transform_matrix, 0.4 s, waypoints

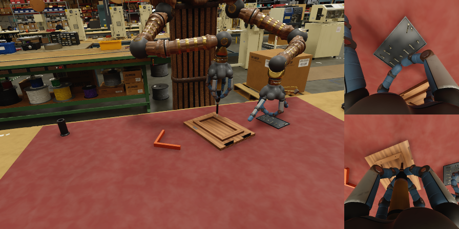R 580 -46 166, -4 -2 -100, 70 71 -5, 25, tips 0 -23 178, 22 0 178, 0 22 178, -22 0 179. L 661 220 44, -1 -1 -100, 94 33 -1, 5, tips 0 12 163, 146 0 158, 0 -12 163, -145 0 158. Base. Camera 1594 -454 589, -89 13 -44, 17 98 -5
right matrix: -0.711 0.702 -0.045 0.580 0.703 0.710 -0.025 -0.046 0.014 -0.049 -0.999 0.166; gripper: 0.025; thumb: 0.000 -0.023 0.178; index: 0.022 0.000 0.178; middle: 0.000 0.022 0.178; ring: -0.022 0.000 0.179
left matrix: -0.328 0.945 -0.005 0.661 0.945 0.328 -0.006 0.220 -0.004 -0.007 -1.000 0.044; gripper: 0.005; thumb: 0.000 0.012 0.163; index: 0.146 0.000 0.158; middle: 0.000 -0.012 0.163; ring: -0.145 0.000 0.158
base: 0.000 0.000 0.000

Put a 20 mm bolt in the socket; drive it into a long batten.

right matrix: -0.710 0.703 -0.040 0.580 0.704 0.710 -0.022 -0.045 0.013 -0.043 -0.999 0.165; gripper: 0.010; thumb: -0.004 0.006 0.161; index: -0.011 -0.001 0.155; middle: -0.002 -0.011 0.157; ring: 0.018 -0.001 0.151
left gripper: 0.006; thumb: 0.000 0.013 0.162; index: 0.146 0.000 0.157; middle: 0.000 -0.013 0.162; ring: -0.146 0.000 0.158
